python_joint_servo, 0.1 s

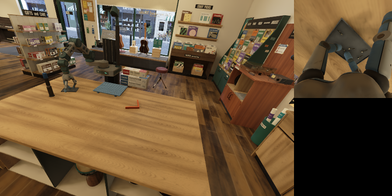R joints 53 -56 44 89 -8 48 79, 589 -81 25, -3 9 -100, 32 -94 -10, 18, tips 0 -19 157, 124 0 138, 0 18 158, -123 0 138. Torso joints 540. Base. Camera 1580 959 695, -84 -16 -51, -24 96 10
arm.servo_j([0.930, -0.972, 0.769, 1.558, -0.139, 0.842, 1.381])
arm.gripper.move(0.018)
arm.move_thumb(0.000, -0.019, 0.157)
arm.move_index(0.124, 0.000, 0.138)
arm.move_middle(0.000, 0.018, 0.158)
arm.move_ring(-0.123, 0.000, 0.138)
torso.move(0.540)
base.move(0.000, 0.000, 0.000)

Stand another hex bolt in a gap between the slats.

arm.servo_j([0.930, -0.971, 0.774, 1.558, -0.138, 0.837, 1.380])
arm.move_middle(0.000, 0.019, 0.157)
arm.move_ring(-0.123, 0.000, 0.139)
